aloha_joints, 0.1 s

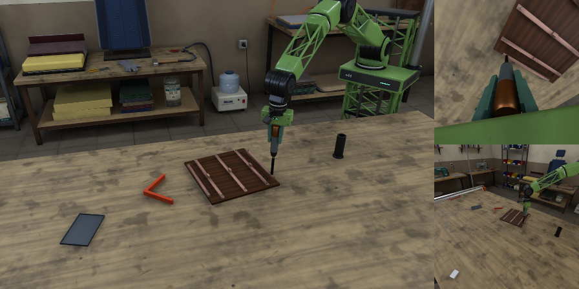R joints -3 60 62 0 57 162, 1098 53 172, 1 0 -100, 36 -93 0, 30. Torso joints 700. Base. Camera 2155 711 874, -64 -58 -50, -67 74 -1
[-0.051, 1.055, 1.076, -0.003, 1.000, 2.827, 0.29, 0.700, 0.000, 0.000, 0.000]

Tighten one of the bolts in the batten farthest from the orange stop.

[-0.051, 1.060, 1.075, 0.001, 1.002, 2.824, 0.19, 0.700, 0.000, 0.000, 0.000]
